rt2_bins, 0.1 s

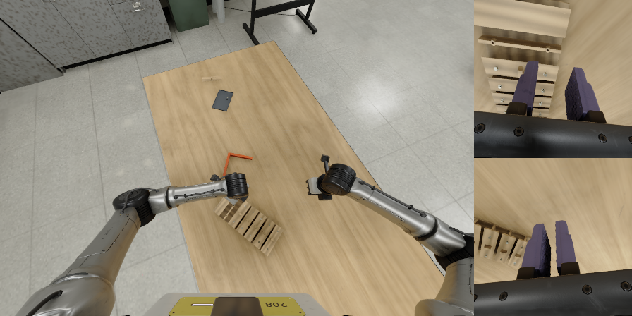R 340 -303 949, 0 0 -100, 1 -100 0, 10. L 334 1 875, -1 0 -100, 77 -64 -1, 34. Base. Head 0 69. Camera 216 0 1612, 37 0 -93, 0 -100 0

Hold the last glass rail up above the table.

0 128 128 128 128 128 128 227 128 128 128 128 128 128 164 145 134 125 128 128
